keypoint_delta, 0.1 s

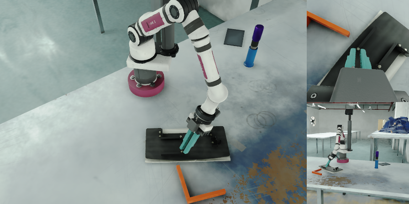R 66 812 471, -41 86 -30, -57 1 82, 10. Camera 857, -5 76 65, 100 6 0

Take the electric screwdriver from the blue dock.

R503495501499500501499500501
